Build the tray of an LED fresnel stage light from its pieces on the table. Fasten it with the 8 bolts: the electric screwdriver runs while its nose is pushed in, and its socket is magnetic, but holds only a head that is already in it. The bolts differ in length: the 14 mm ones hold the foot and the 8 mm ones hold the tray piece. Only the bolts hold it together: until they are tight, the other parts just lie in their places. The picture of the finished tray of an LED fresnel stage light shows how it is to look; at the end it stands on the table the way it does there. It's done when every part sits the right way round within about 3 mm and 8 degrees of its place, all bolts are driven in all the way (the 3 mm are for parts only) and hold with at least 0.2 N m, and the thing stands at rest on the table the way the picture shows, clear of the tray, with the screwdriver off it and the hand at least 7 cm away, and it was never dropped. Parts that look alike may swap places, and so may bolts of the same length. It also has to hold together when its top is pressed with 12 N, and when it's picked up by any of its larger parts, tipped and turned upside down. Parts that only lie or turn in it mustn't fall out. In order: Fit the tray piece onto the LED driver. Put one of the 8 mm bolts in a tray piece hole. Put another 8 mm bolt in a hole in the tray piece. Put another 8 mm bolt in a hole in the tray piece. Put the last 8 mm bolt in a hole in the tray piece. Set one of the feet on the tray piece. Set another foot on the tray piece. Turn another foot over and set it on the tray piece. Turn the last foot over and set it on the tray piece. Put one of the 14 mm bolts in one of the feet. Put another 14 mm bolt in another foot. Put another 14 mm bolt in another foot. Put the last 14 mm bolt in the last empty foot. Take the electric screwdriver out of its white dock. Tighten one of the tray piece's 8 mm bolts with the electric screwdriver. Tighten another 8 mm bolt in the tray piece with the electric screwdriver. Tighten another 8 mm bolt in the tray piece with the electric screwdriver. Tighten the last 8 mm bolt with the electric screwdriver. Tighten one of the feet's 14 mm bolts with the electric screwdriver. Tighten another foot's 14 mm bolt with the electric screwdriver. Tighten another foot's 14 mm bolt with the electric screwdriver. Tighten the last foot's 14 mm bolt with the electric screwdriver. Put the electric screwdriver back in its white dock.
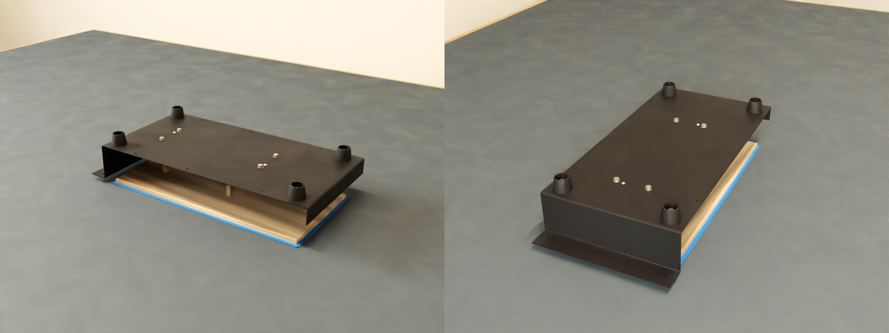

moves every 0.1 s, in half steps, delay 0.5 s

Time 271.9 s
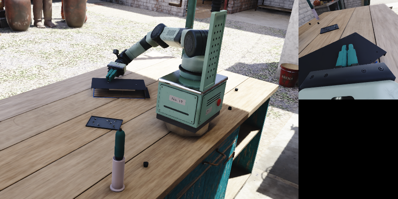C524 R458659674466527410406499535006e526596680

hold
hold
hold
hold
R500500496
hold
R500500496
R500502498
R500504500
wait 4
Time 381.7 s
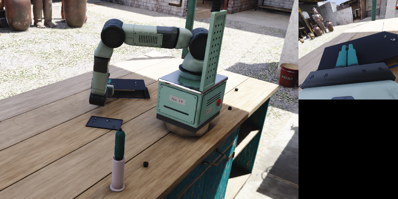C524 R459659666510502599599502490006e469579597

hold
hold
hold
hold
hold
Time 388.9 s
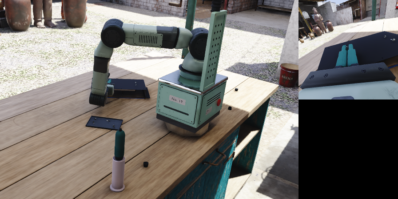C524 R459659666510503599599502490006e469579597

hold
hold
hold
hold
hold
hold
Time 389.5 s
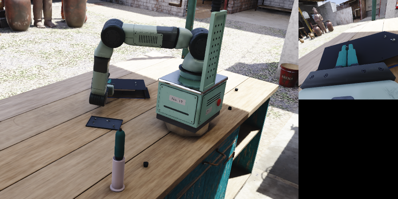C524 R459659666510503599599502490006e469579597

hold
hold
hold
hold
hold
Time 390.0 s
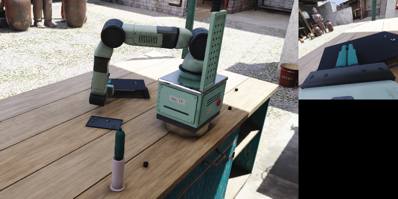C524 R459659666510503599599502490006e469579597

hold
hold
hold
hold
hold
hold
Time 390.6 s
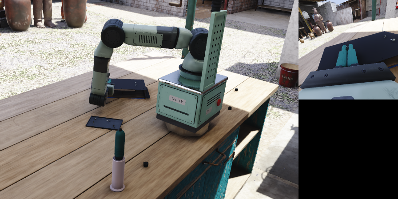C524 R459659666510503599599502490006e469579597

hold
hold
hold
R500500500500500500515
R500500500500500500507
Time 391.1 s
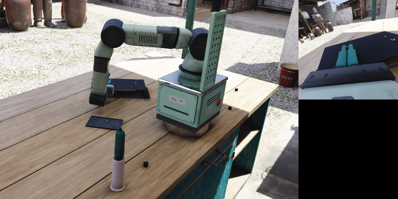C524 R459659666510503599599502490006e469579597

hold
hold
hold
R500498500
R500494500
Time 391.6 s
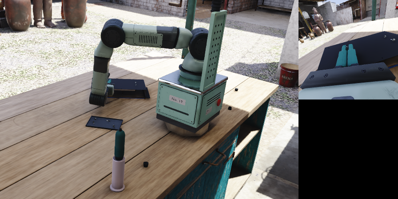C524 R459659666510503599599502490006e469579597

R500488498
R502482496
R503480488496502500500
R505482473490504501516
R510488453484506502500
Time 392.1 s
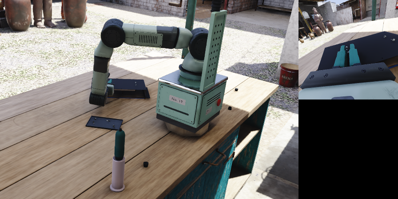C524 R459659666510503599599502490013e469578597

R512494433478510504500
R514502416474512504500
R517506400470514505500
R518508396469514507500
R520510392469516507500
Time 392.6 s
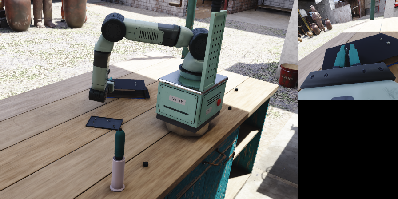C524 R460655662512508599599501488013e470572596

R520510396469516507500
R519510400469514509500e510466501
R519510400469514511500
R518510398469516511500
R517508400471516511500
